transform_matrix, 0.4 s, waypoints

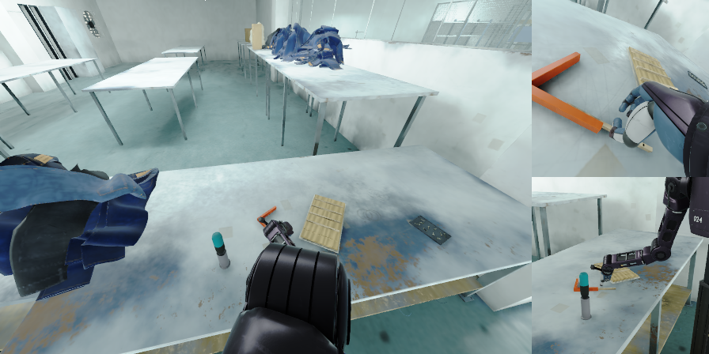R 180 -589 24, 19 -12 -98, -53 -85 0, 5, tips 15 27 90, 15 53 92, 5 36 62, -9 34 54, -18 33 48. Base. Head -70 39. Camera 78 -84 789, 26 -73 -63, -94 -33 0
matrix: 0.827 -0.531 0.187 0.180 -0.517 -0.847 -0.119 -0.589 0.221 0.002 -0.975 0.024; gripper: 0.005; thumb: 0.015 0.027 0.090; index: 0.015 0.053 0.092; middle: 0.005 0.036 0.062; ring: -0.009 0.034 0.054; little: -0.018 0.033 0.048
base: 0.000 0.000 0.000
head: -1.230 0.682

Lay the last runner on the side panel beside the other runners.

matrix: 0.825 -0.538 0.172 0.187 -0.519 -0.842 -0.146 -0.579 0.224 0.031 -0.974 -0.003; thumb: 0.015 0.026 0.090; middle: 0.005 0.037 0.062; ring: -0.009 0.034 0.055; little: -0.018 0.033 0.050
head: -1.228 0.682
